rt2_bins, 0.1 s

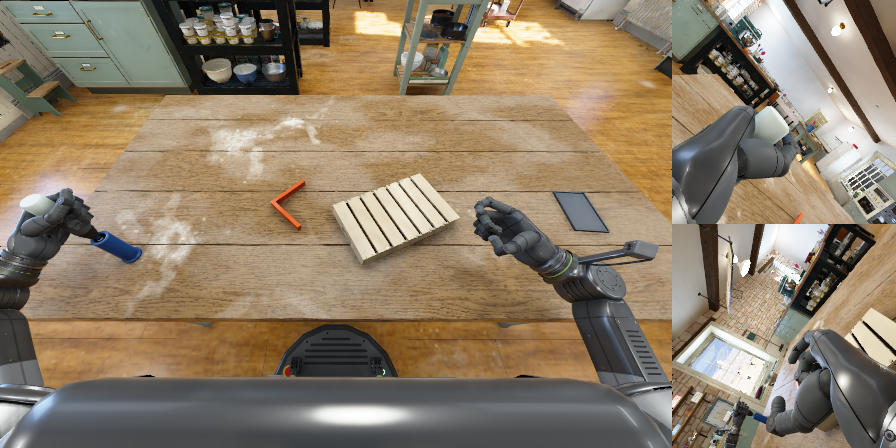R 322 -269 972, -6 97 22, 100 6 0, 30, tips 16 16 107, 16 78 107, 6 44 74, -10 40 66, -21 39 59. L 381 503 969, 49 -86 10, -85 -50 -14, 0, tips 35 -63 103, 20 -37 69, 5 -35 69, -9 -31 64, -21 -30 62. Base. Head 0 53. Camera 100 1 1325, 53 0 -85, 0 -100 0

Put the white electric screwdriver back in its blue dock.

0 128 128 128 128 128 128 177 128 128 128 128 128 128 128 128 128 128 128 128 128 128 128 128 128 127 128 128 128 255 128 128 128 128 128 128 128 128 128 128 128 128 128 128 128 128 128 128 128 128
